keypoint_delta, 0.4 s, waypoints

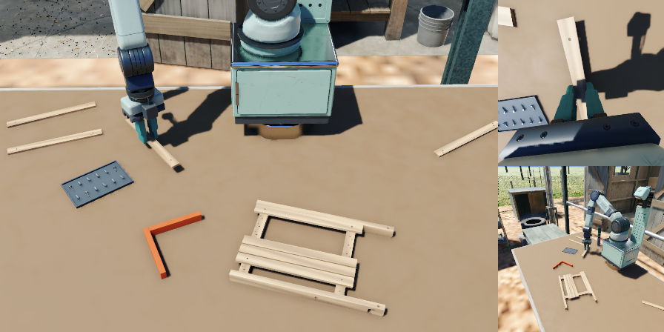R -267 880 1095, 0 100 -1, 80 1 61, 21. Camera 915, 0 67 74, 100 0 0

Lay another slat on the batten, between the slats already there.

R523375471520481430505490417
